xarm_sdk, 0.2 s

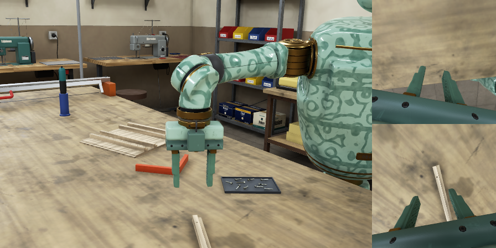R 580 -512 119, 0 0 -100, -17 99 0, 57. L 610 87 97, 0 0 -100, -94 -33 0, 34. Base. Camera 1313 -478 439, -96 -7 -26, -7 100 2
right.set_servo_cartesian([580.0, -512.1, 118.9, 179.8, 0.1, -170.2])
right.set_gripper_position(441)
left.set_servo_cartesian([610.1, 86.7, 96.7, 179.8, 0.2, -70.6])
left.set_gripper_position(261)
base.move(0.0, 0.0, 0.0)

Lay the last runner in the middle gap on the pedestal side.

right.set_servo_cartesian([583.4, -509.3, 112.2, 179.8, 0.0, -169.7])
right.set_gripper_position(387)
left.set_servo_cartesian([610.1, 86.8, 96.6, 179.8, 0.2, -70.5])
base.move(0.2, 0.2, 0.0)
